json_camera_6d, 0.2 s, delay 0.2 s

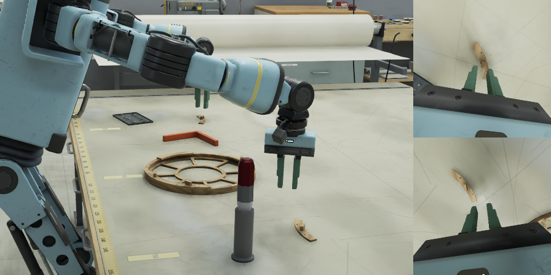R 186 104 1530, -3 96 28, -98 -8 18, 22. L -17 -121 2433, -3 96 28, 90 15 -40, 22. Base. Camera 620, 2 -96 -28
{"right": {"position": [0.186, 0.104, 1.530], "rotation": [-0.195, 0.269, -0.943, -0.980, -0.079, 0.180], "gripper": 0.022}, "left": {"position": [-0.017, -0.121, 2.433], "rotation": [0.427, -0.241, 0.871, 0.904, 0.148, -0.402], "gripper": 0.022}, "base": [0.000, 0.000, 0.000]}

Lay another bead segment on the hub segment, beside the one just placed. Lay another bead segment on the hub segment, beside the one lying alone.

{"right": {"position": [0.216, 0.152, 1.495], "rotation": [-0.357, 0.248, -0.900, -0.934, -0.118, 0.338], "gripper": 0.022}, "left": {"position": [-0.016, -0.112, 2.436], "rotation": [0.435, -0.239, 0.868, 0.900, 0.151, -0.409], "gripper": 0.022}, "base": [0.000, 0.000, 0.000]}
